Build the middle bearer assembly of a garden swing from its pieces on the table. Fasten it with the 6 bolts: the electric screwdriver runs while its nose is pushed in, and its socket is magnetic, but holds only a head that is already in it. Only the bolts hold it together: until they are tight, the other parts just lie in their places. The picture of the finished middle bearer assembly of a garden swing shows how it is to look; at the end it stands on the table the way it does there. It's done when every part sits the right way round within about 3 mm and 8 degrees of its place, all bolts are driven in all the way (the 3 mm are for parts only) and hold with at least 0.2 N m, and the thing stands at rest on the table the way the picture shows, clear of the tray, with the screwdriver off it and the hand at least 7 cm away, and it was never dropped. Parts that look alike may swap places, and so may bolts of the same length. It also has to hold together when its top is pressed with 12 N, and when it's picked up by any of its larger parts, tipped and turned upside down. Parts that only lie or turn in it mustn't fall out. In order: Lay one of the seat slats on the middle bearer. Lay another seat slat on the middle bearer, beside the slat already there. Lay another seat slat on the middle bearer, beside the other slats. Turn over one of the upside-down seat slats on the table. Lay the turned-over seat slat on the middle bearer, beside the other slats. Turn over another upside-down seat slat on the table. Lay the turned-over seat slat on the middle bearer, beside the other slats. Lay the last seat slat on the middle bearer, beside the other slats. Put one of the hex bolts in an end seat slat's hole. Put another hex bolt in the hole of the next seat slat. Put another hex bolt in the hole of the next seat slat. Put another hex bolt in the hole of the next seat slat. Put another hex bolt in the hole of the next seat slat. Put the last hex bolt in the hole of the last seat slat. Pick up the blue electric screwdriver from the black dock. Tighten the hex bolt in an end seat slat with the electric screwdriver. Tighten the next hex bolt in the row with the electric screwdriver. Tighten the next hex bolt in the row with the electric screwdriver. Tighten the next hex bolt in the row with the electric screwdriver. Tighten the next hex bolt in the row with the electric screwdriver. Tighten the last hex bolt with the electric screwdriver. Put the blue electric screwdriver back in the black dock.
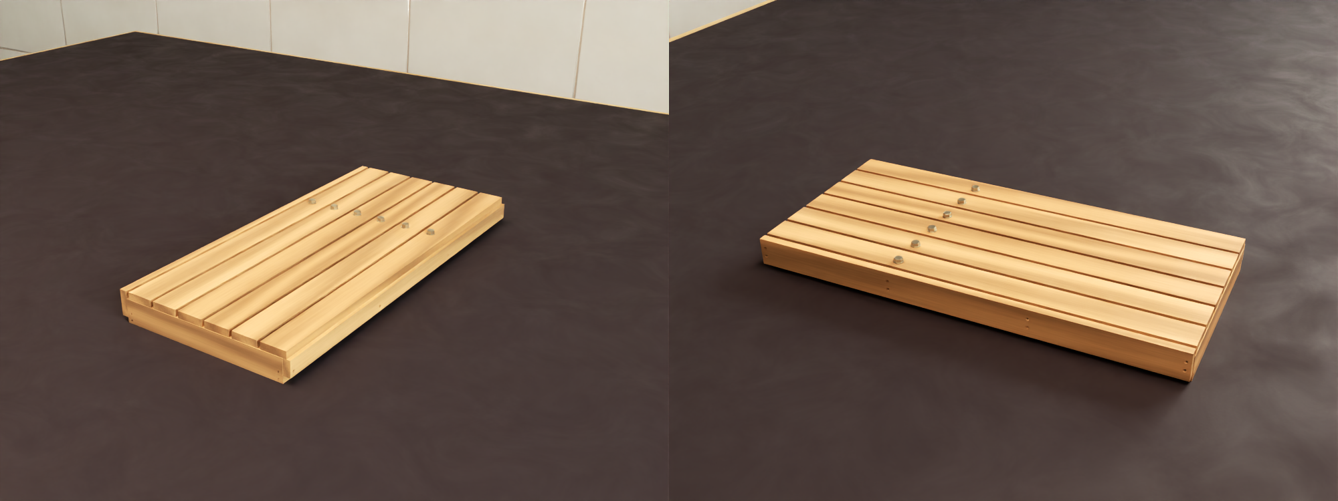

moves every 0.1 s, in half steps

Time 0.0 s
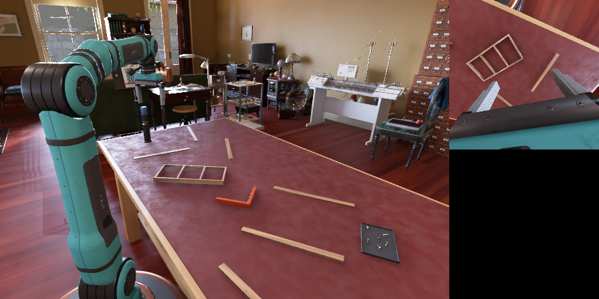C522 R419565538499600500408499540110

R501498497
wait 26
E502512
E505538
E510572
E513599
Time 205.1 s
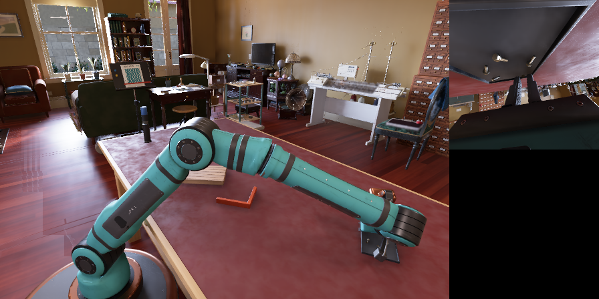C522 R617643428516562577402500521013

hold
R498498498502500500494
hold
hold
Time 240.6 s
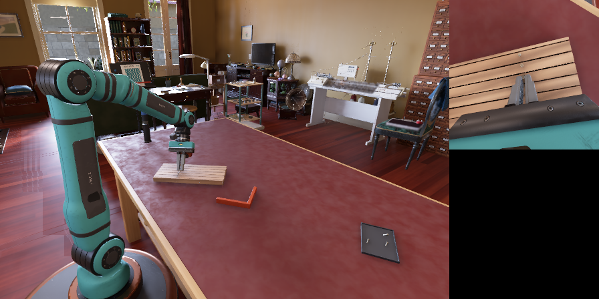C522 R448638521494588453401499511006

hold
hold
hold
hold
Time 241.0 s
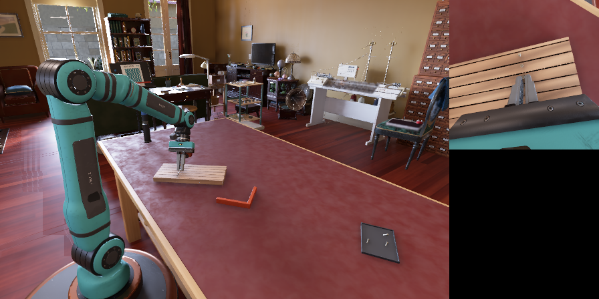C522 R448638521494588453401499511006

hold
R498498498500500500505
hold
hold
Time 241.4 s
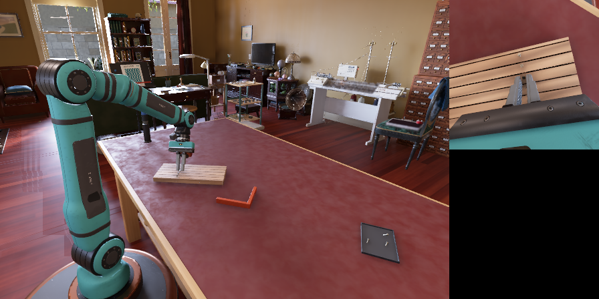C522 R448638521494588453401499511011

R500496500
hold
hold
hold
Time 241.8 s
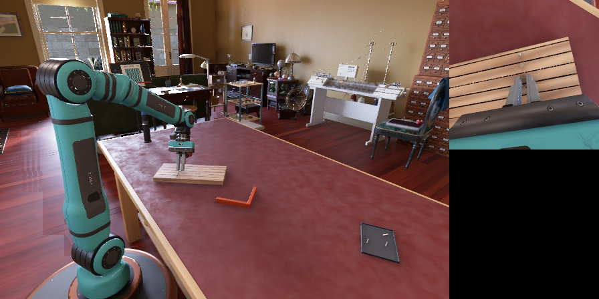C522 R448638521494588453401499511011

hold
hold
hold
R498496498
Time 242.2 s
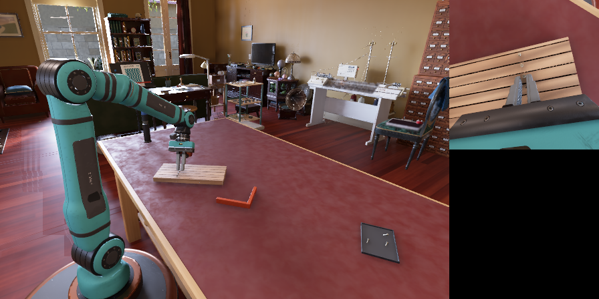C522 R448638521494588453401499511011

R498494498
R500488496502502500503
R505480493502504500500
R515474488502510500504
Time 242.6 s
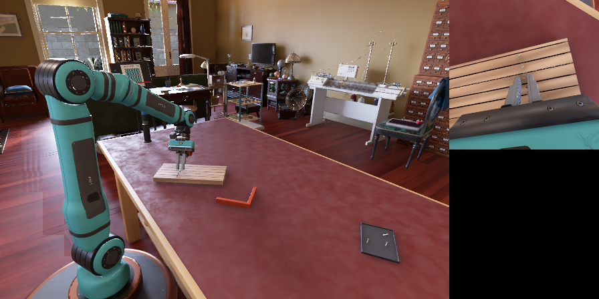C522 R448637521494588453401499512014

R528472480502518500500
R546476467504532499500
R563482453506544499500
R579490442505556497500
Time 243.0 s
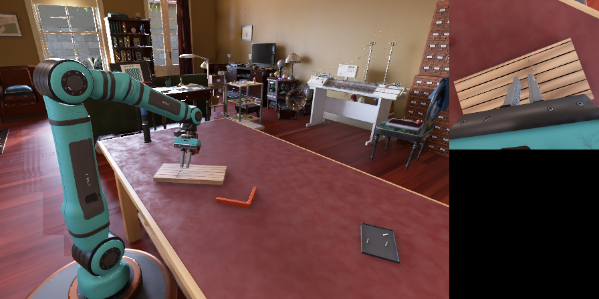C522 R453633517488589456403499525017

R592496437507564496500
R600498433507568495500
R604500431506570495500
R604502429505570492500
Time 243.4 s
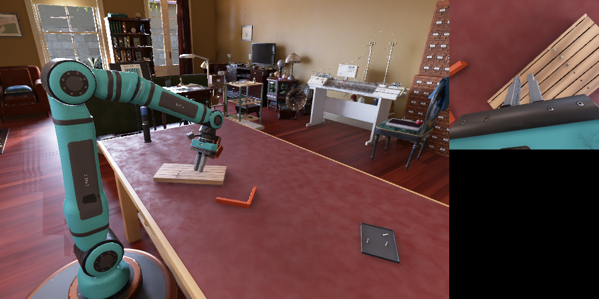C522 R469632507474591467419498559017

R608502430505570491500
R608502430504570490500
R607500432505570491500
R609498432504570490500
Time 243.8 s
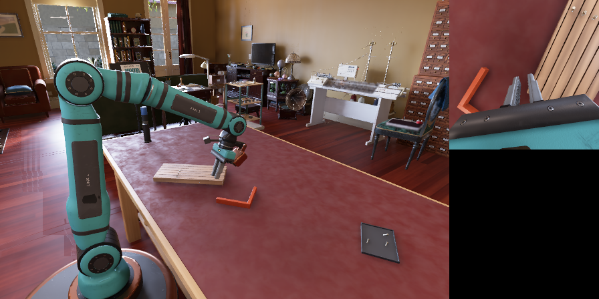C522 R491633493467593485456499590017

R610498429501570489500
R611498428500570489500
R610498428499570489500
R610498430499570490500
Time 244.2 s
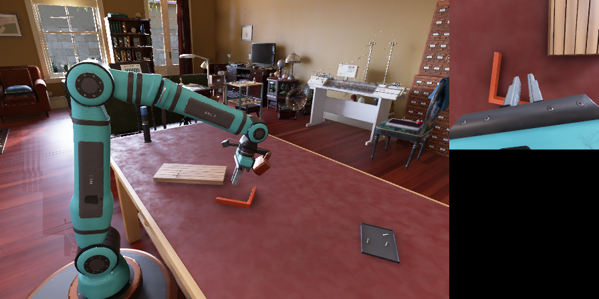C522 R508633483468595498492499600017

R610500429498572490500
R611500429497572488504
R613500430496572489500
R615500431495570489500
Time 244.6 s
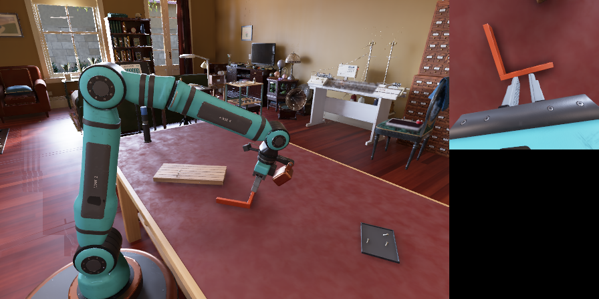C522 R527633470475596510534499594021

R613500430494570492497
R614500429493570492500
R611500429493570493500
R614500429491570492500
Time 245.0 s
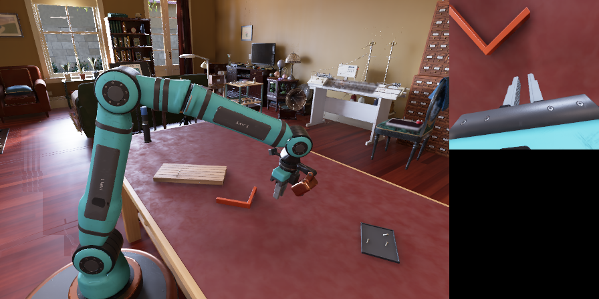C522 R547633458485598516570499571018

R616502427490572493500
R615500426490572493500
R612498424491572495500
R608496423491570496500
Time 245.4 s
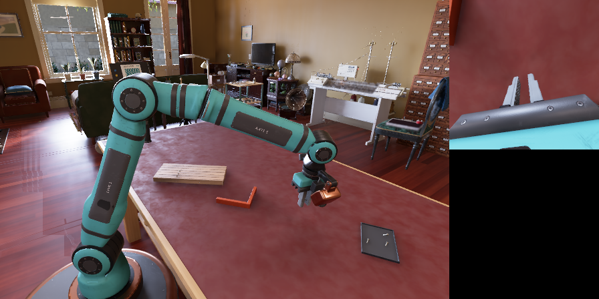C522 R567634445494599515593500536018

R610498426490570497500
R612502425488570498504
R612502425490572499500
R612502421490572500500
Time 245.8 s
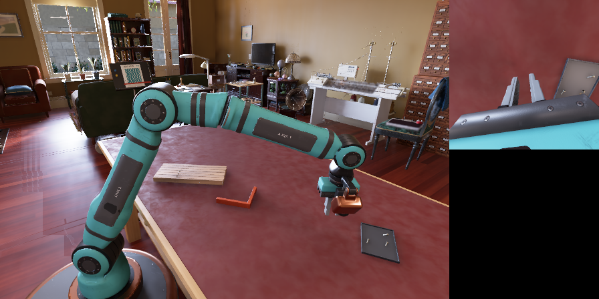C522 R589634431501600510599500489022

R610500421490572501500
R608502424490570502500
R603502426491566503500
R595506433493560503503
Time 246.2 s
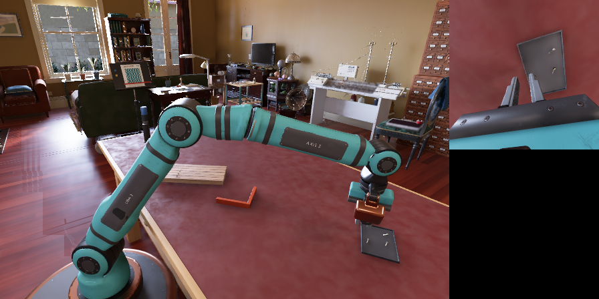C522 R606635419502600504588500453022

R577510446495550503500
R558516460496538501494
R536518474497524500500
R519516485497514500500
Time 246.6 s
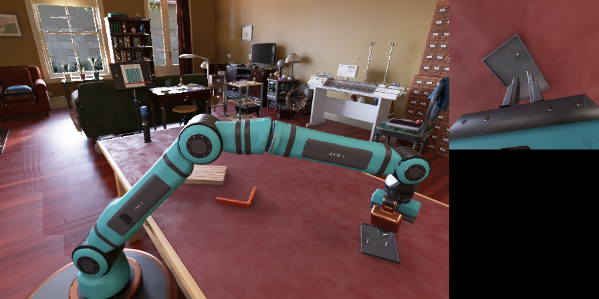C522 R620637409501600500570500428019

R507514493
R503508497
hold
hold
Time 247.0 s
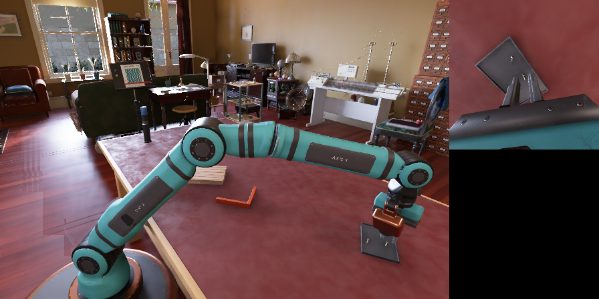C522 R621640409500600500568500426019

hold
R497496500
hold
hold
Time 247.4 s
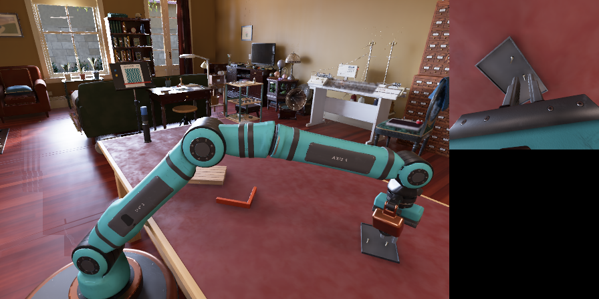C522 R621640409501600500568499426019

hold
hold
hold
hold
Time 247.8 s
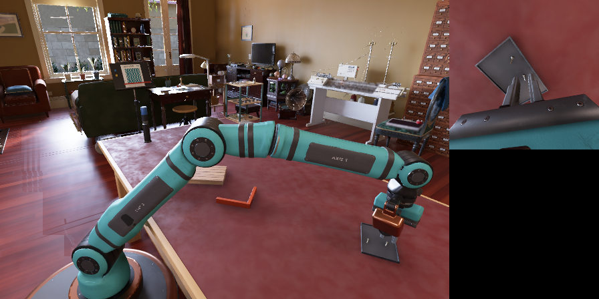C522 R621640409501600500568499426019

hold
R499500499
R499502499500500500497
R497510500
R497516500501500499497
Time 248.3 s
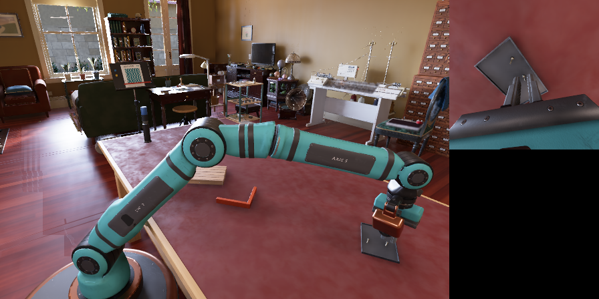C522 R621641409500600500568499426016

R497520500
R497518500
R497512500
R497506500
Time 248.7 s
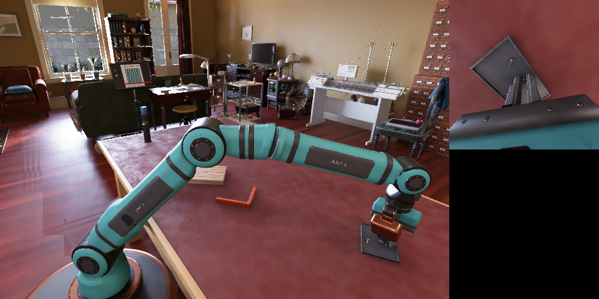C522 R621645409501600500568500426013

hold
R499498499500500500503
R499496499500500500497
R499496499500500500497
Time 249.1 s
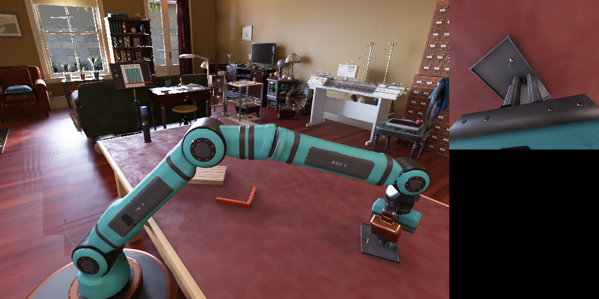C522 R621645409501600500568500426014

hold
R497498500500500500497
hold
R497498500500500500497
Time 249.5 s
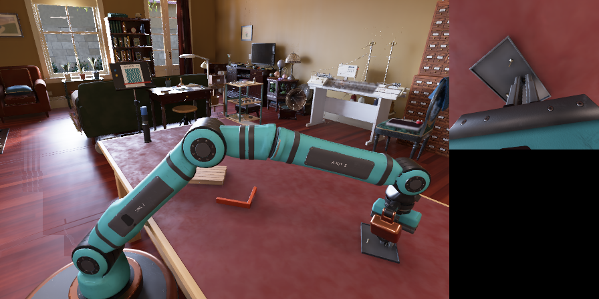C522 R621645409501600500568500426009

hold
hold
R499496499
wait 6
R497492500
R497488500
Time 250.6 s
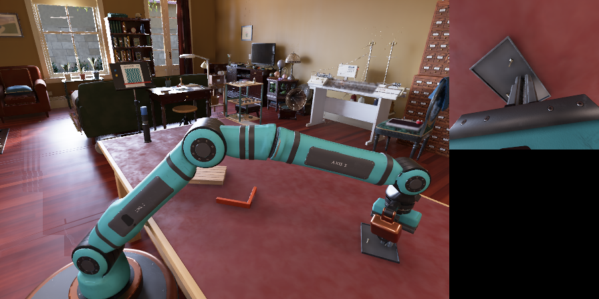C522 R621645409501600500568500426006

R497482500500490500500
R496480502500478500500
R496482502500456500500
R494488503501440499500
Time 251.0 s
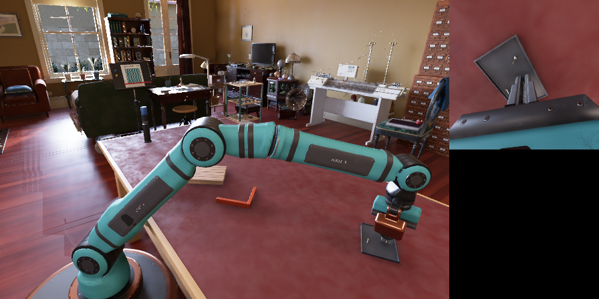C522 R621642409501600500579500439006

R495492504502428499500
R493494505500424500500
R494494506500422500500
R491496506500422500500
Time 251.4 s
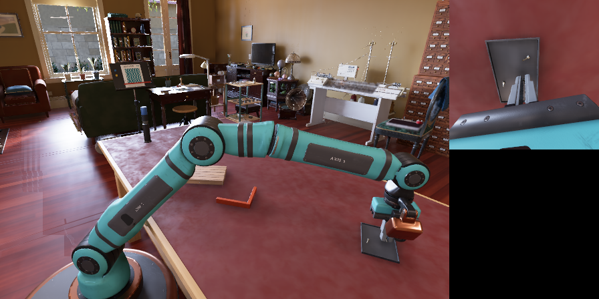C522 R620642410501600501597500474006

R493502504500430500500
R494506503500444500500
R496512502500464500500
R498512502500482500500
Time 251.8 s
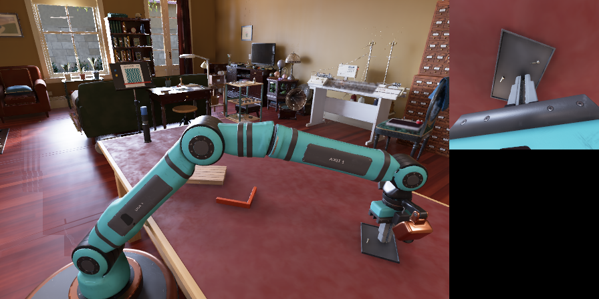C522 R620643411500600501599500512006

R498510500
R498506500500498498500
hold
hold
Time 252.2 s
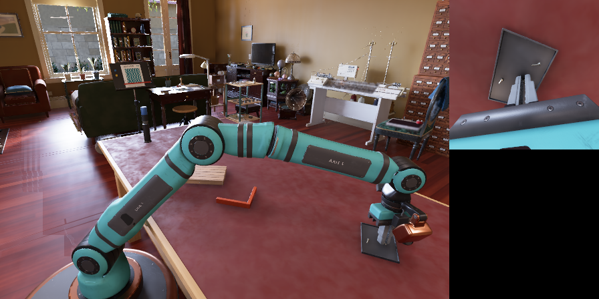C522 R620645411501600501599499513006

R496496499500500500500
hold
hold
R498498500500500500506
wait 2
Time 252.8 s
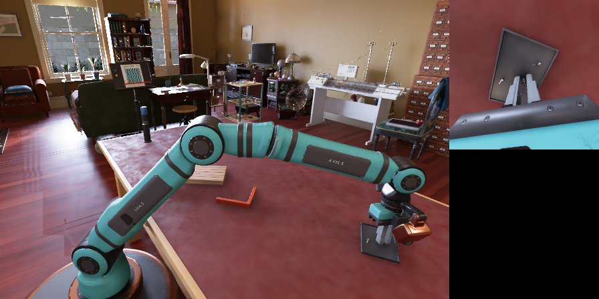C522 R619645411500600500599500514012

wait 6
R498494500
R498492500
R498488500498500500500
R498482500492500499500
